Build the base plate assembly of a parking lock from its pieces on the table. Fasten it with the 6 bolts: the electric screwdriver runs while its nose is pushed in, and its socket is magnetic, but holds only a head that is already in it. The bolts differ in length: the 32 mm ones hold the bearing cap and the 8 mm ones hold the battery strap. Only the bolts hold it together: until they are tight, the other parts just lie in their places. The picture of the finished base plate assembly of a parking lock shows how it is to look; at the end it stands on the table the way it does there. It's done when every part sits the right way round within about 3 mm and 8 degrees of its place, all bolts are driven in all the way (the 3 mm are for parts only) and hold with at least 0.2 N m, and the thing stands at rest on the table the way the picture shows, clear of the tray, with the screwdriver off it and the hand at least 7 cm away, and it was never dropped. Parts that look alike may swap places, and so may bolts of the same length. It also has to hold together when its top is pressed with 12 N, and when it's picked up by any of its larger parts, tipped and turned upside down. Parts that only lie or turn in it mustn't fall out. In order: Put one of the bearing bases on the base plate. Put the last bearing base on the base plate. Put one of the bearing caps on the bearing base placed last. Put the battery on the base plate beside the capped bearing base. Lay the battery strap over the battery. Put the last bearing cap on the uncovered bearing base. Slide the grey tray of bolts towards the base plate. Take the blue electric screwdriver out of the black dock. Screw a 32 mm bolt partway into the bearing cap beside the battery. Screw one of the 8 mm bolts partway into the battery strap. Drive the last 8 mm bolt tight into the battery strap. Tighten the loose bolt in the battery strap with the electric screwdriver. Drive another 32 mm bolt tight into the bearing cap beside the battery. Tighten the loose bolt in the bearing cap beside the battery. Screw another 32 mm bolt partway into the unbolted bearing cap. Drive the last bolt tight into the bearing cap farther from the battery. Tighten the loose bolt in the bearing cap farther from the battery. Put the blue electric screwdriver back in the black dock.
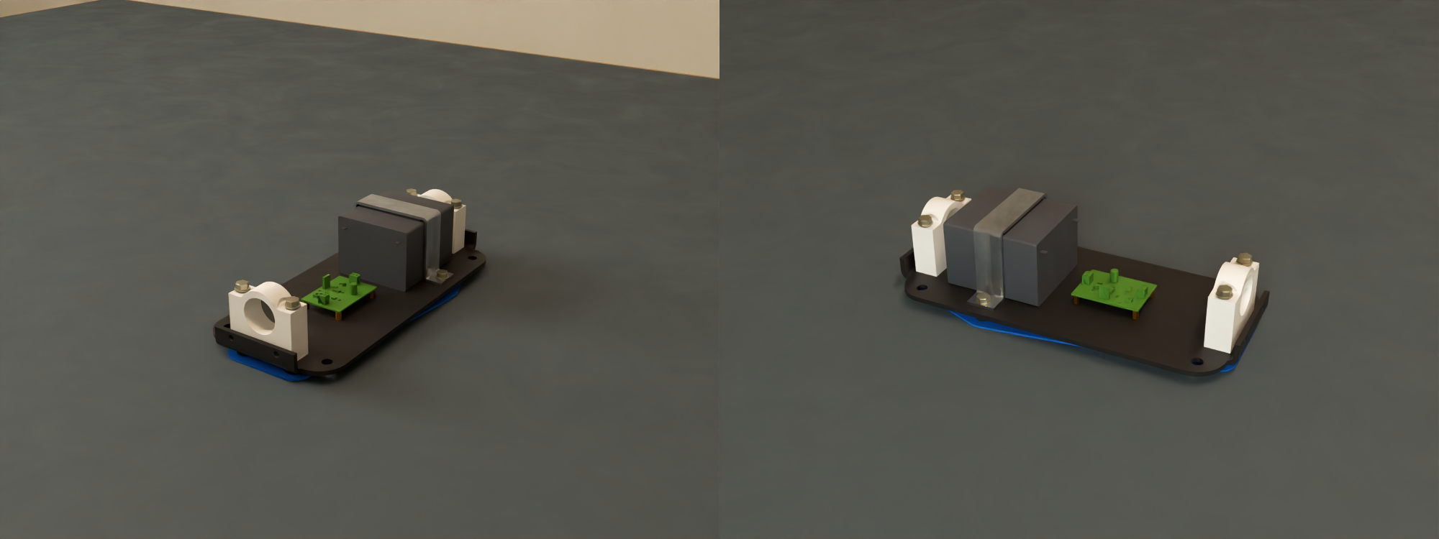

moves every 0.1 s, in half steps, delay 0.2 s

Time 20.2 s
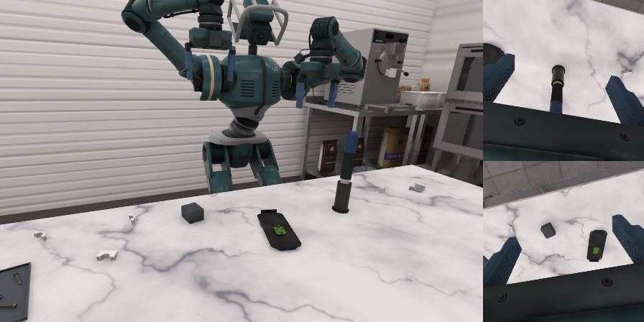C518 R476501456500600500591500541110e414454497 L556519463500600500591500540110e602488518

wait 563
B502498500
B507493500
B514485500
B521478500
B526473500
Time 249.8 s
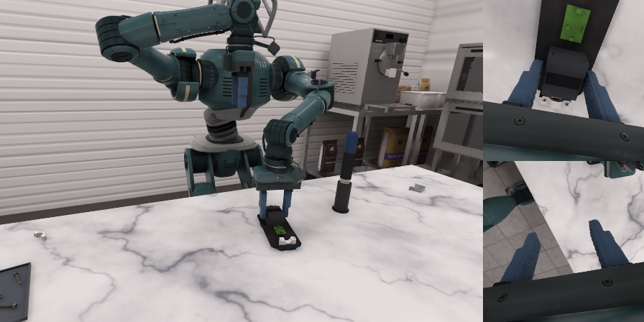C518 R497516433500600500524500403060e425480427 L522582408500600501402500482049e561510470

L500458500
L498466500
L500478500500500500500
L500490500
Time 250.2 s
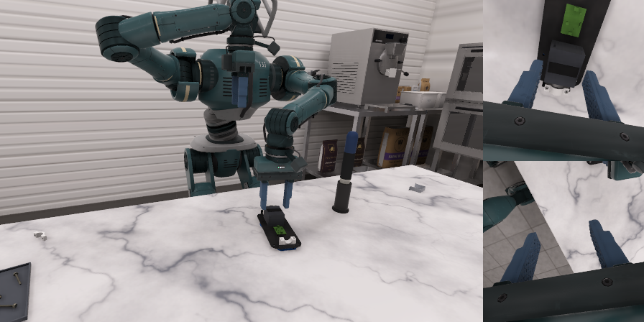C518 R497516433500600500525500403060e425480427 L522575408500600501402500482049e562505470

hold
hold
hold
hold
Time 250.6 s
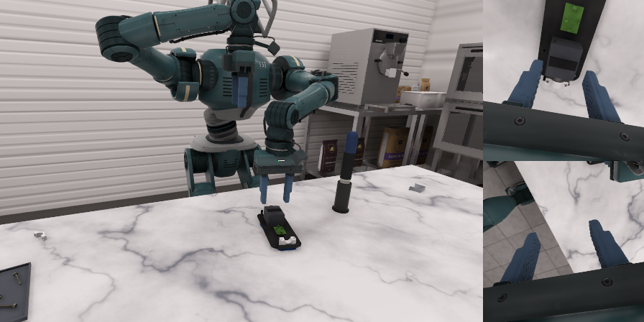C518 R497516433500600500525500403060e425480427 L522573408500600501402500482049e563505470

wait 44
L502498500
L504492504
L509484513500500500529
L519472528500498500500
L532462543500494500500
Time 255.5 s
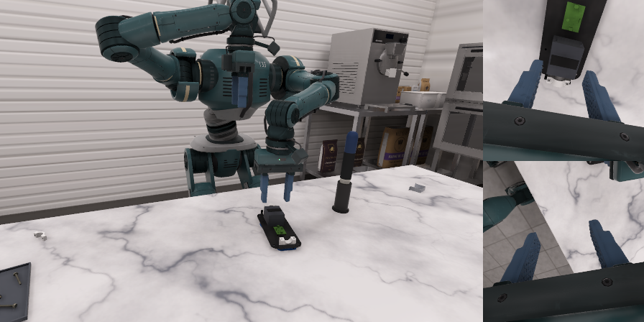C518 R497516433500600500525500403060e425480427 L523571409500600501402500482054e565503470

L544460557500494500500
L552464566500494500500
L559470568502492500500
L564472567502490500500
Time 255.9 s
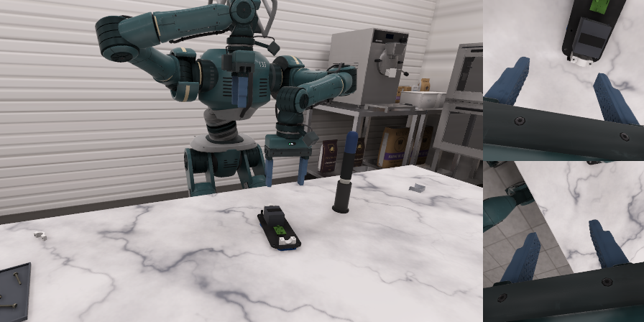C518 R497516433500600500525500403060e425480427 L531564419500600500402500479078e577498474

L568474563502490500500
L572478564502492500500
L574480562502492500500
L576482562502492500500e563482571
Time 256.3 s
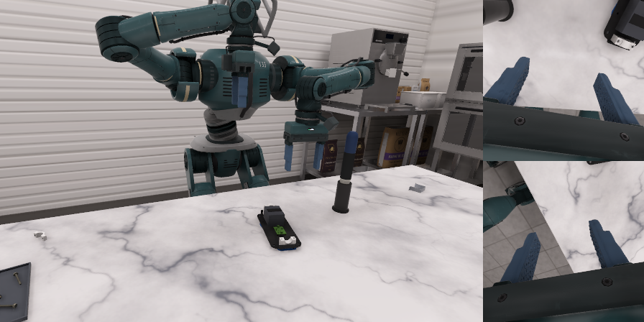C518 R497516433500600500525500403060e425480427 L545558433500600500404500472078e596493485

L578486558502492500500
L581490556502490500500
L583492555502490500500
L583494553500492498500
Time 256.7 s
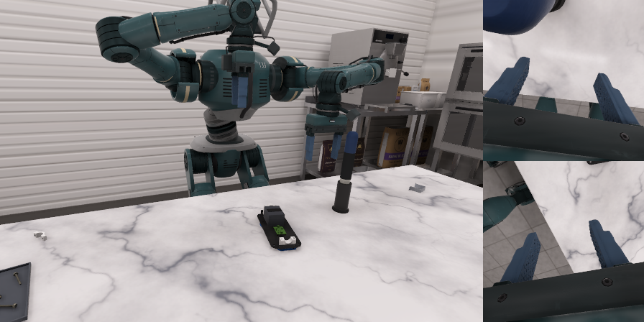C518 R497516433500600500525500403060e425480427 L565554448500600500406500465078e613490505

L581496549500492498500
L584500545502490500500
L586504543502490500500e524504577
L586506541500492500500
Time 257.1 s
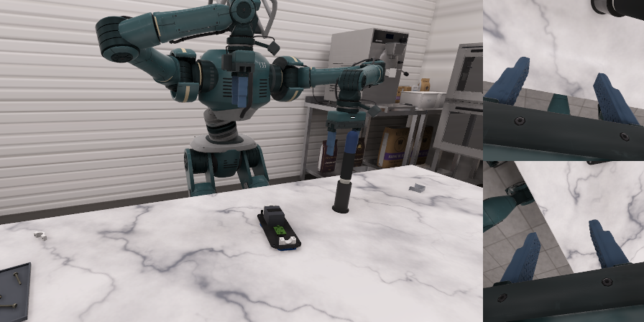C518 R497516433500600500524500403060e425480427 L581553458500600500409500459078e620491518

L587508537500492500500
L589512535502490498500
L591514533500490498500
L591516529500492500500
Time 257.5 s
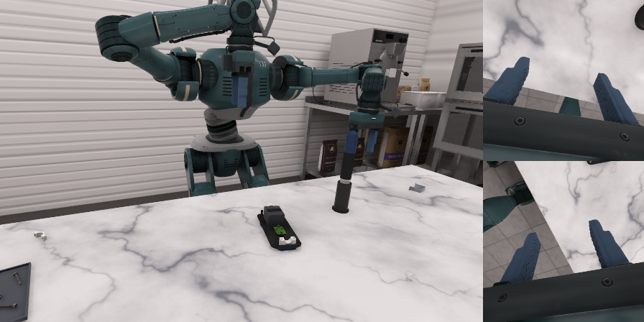C518 R497516433500600500525500403060e425479427 L600554466500600501412500453078e625493535

L592520527500492500500
L592524523500490498500
L592526519500490498500
L593530516500492500500e499502506
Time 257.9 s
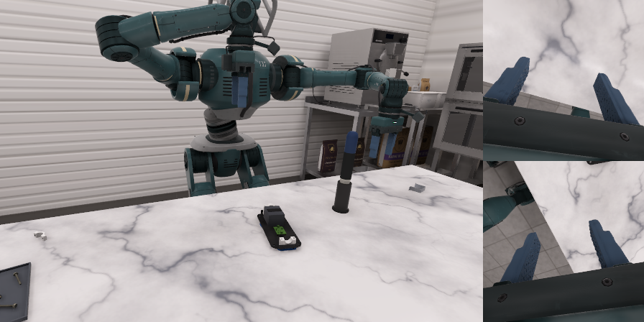C518 R497516433500600500524500403060e425479427 L624559473500600501416500446078e626496548

L591532511500492500500
L588532507500492498500
L580540502500492498500
L569544497498494498500
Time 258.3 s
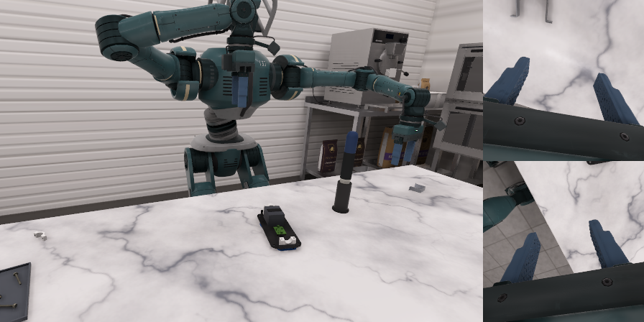C518 R497516433500600500525500403060e424479427 L644566476499600501419500441078e626498547

L549544495
L531538495500498500500
L515528495
L502518496
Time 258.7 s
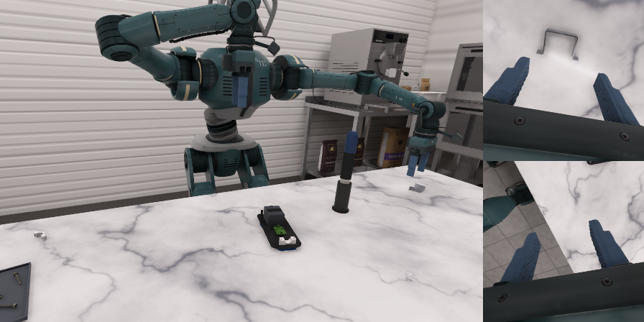C518 R497516433500600500525500403060e424479427 L656576475499600501421500438078e626501541

hold
L500502500
hold
hold
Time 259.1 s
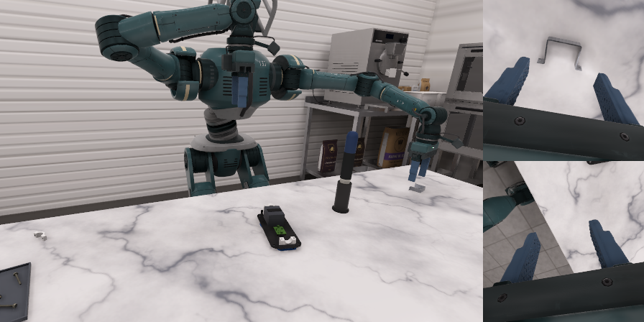C518 R497516433500600500524500403060e424479427 L656578475500600501421500438078e626502540

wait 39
L500502500
L500508502500498500500
L499514506
L499520508500496500500
L499526508
L499528506498498498500
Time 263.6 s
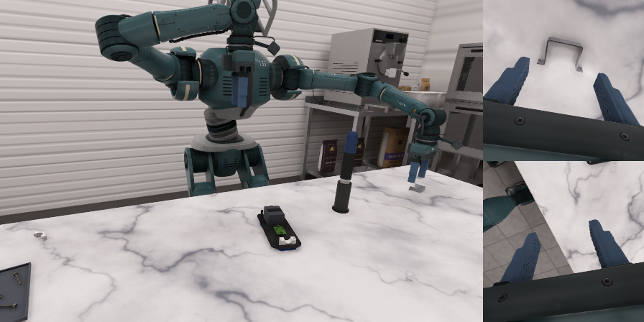C518 R497516433500600500525500403060e425479427 L656580476500600501422500437078e626503540

L500526502
L500522502500500500500
L500516500
L498512500
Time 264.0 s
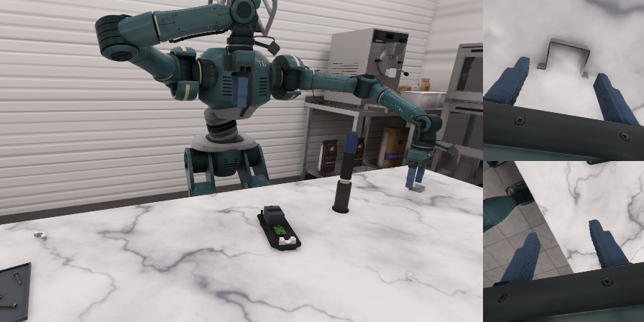C518 R497516433500600500525500403060e424479427 L656586477501600500423500436078e626505540

hold
L500502500
L500500500500500500460
L500500500500500500460
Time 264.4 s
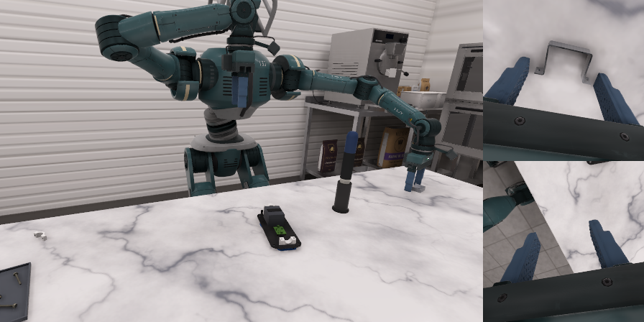C518 R497516433500600500525500403060e424479427 L656588477500600500423500436078e626505540

L500500498500500500460
L500500498500500500460
L500500500500500500490
L500500500500500500490
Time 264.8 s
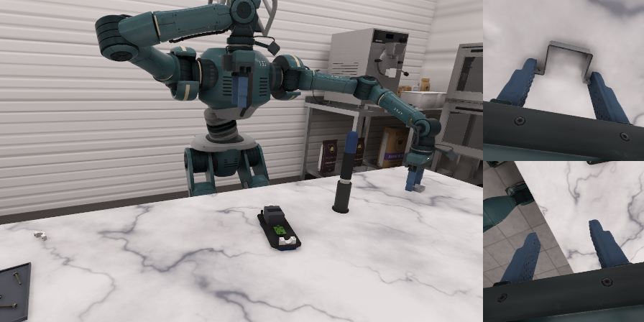C518 R497516433500600500525500403060e425479427 L656588477500600500423500436063e626505540

L500500500500500500490
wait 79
L500496500
L500488500
L496476500
L488462497498504502500
L471456493495512506500
